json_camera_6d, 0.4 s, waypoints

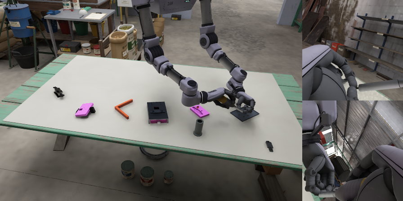R 408 12 1130, 81 57 14, 58 -81 -8, 25, tips 15 21 124, 22 62 125, 5 60 125, -11 55 122, -36 83 110. L 498 69 1174, -38 86 -34, -76 -8 64, 0, tips 16 -41 108, 21 -52 110, 5 -44 67, -12 -41 60, -27 -38 55. Base. Camera 827, 1 -82 -58
{"right": {"position": [0.408, 0.012, 1.130], "rotation": [-0.067, -0.141, 0.988, 0.585, -0.808, -0.076], "gripper": 0.025, "thumb": [0.015, 0.021, 0.124], "index": [0.022, 0.062, 0.125], "middle": [0.005, 0.060, 0.125], "ring": [-0.011, 0.055, 0.122], "little": [-0.036, 0.083, 0.110]}, "left": {"position": [0.498, 0.069, 1.174], "rotation": [-0.526, -0.502, -0.687, -0.760, -0.084, 0.644], "gripper": 0.000, "thumb": [0.016, -0.041, 0.108], "index": [0.021, -0.052, 0.110], "middle": [0.005, -0.044, 0.067], "ring": [-0.012, -0.041, 0.060], "little": [-0.027, -0.038, 0.055]}, "base": [0.000, 0.000, 0.000]}

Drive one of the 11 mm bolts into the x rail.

{"right": {"position": [0.409, 0.012, 1.129], "rotation": [-0.067, -0.140, 0.988, 0.587, -0.806, -0.074], "gripper": 0.011, "thumb": [0.019, 0.061, 0.109], "index": [0.020, 0.037, 0.114], "middle": [0.005, 0.048, 0.119], "ring": [-0.012, 0.055, 0.122], "little": [-0.036, 0.083, 0.110]}, "left": {"position": [0.498, 0.072, 1.172], "rotation": [-0.529, -0.496, -0.688, -0.758, -0.088, 0.646], "gripper": 0.000, "thumb": [0.017, -0.044, 0.107], "index": [0.021, -0.050, 0.108], "middle": [0.005, -0.045, 0.067], "ring": [-0.012, -0.041, 0.060], "little": [-0.028, -0.038, 0.055]}, "base": [0.000, 0.000, 0.000]}
